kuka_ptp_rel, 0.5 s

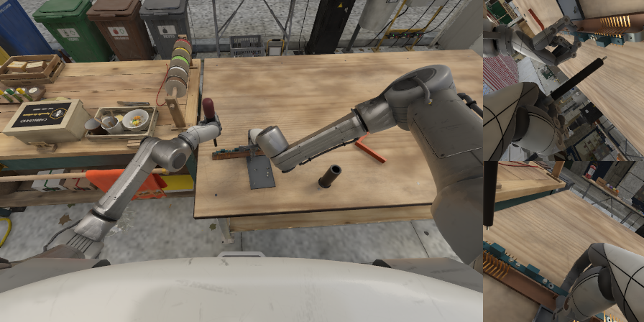R joints 72 37 -115 106 13 -55 123, 586 -39 19, -1 11 -99, 99 11 0, 0, tips 18 41 122, 19 61 124, 7 49 68, -11 46 61. L joints 11 29 -22 106 -142 19 82, 643 118 166, 99 8 -8, -7 99 10, 0, tips 23 -68 113, 22 -45 68, 6 -43 69, -11 -41 63. Torso joints 760. Base. Head 0 58. Camera 125 1 683, 53 0 -85, 0 -100 0

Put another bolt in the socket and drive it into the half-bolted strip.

R: PTP_REL {A1 -0.40, A2 1.02, A3 0.19, A4 -0.10, A5 -1.64, A6 2.04, A7 1.38}
R: SET_thumb({thumb_x -0.3, thumb_y -3.4, thumb_z -0.1})
R: SET_index({index_x -1.2, index_y 5.4, index_z 1.2})
L: PTP_REL {A1 0.57, A2 1.19, A3 -1.29, A4 -0.16, A5 1.29, A6 -0.86, A7 -0.24}
L: SET_middle({middle_x 1.1, middle_y -0.9, middle_z -0.8})
